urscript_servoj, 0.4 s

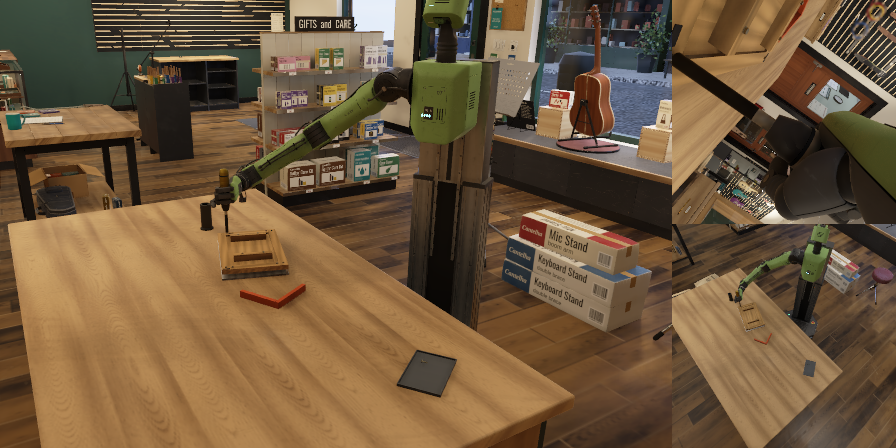R joints -7 56 48 49 -35, 471 -637 165, 85 -52 -4, 52 85 -4, 0, tips 35 65 102, 20 39 66, 5 38 66, -10 36 60. Torso joints 745. Base. Camera 1852 636 750, -82 -46 -34, -50 87 1
servoj([-0.1213, 0.9704, 0.8404, 0.8497, -0.6195])
rq_move(255)
set_thumb([0.035, 0.065, 0.102])
set_index([0.020, 0.039, 0.066])
set_middle([0.005, 0.038, 0.066])
set_ring([-0.010, 0.036, 0.060])
set_torso([0.745])
set_base([0.000, 0.000, 0.0000])

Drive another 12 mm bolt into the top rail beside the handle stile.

servoj([-0.1081, 0.9579, 0.8274, 0.8398, -0.6284])
set_index([0.021, 0.047, 0.057])
set_middle([0.006, 0.046, 0.061])
set_ring([-0.011, 0.044, 0.054])
set_base([0.000, 0.000, -0.0006])
